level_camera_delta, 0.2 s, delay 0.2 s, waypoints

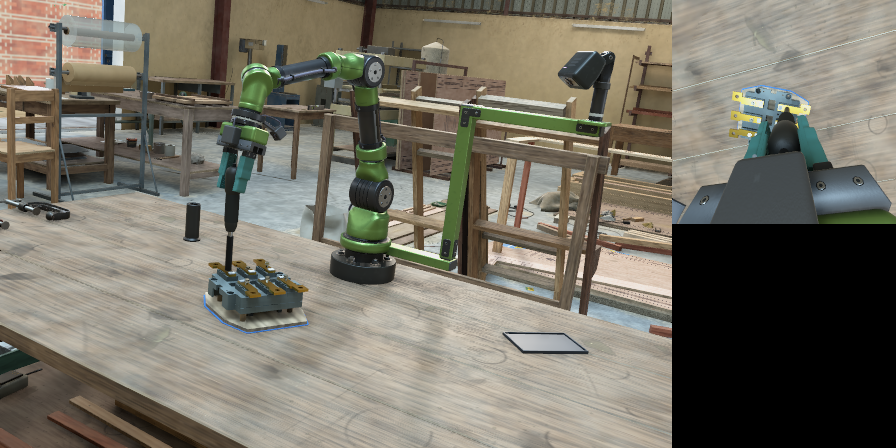R -187 269 1373, -14 97 -21, -80 1 60, 35. Camera 532, 2 23 97, 99 -10 0

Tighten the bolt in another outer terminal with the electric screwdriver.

R509474484500500500465
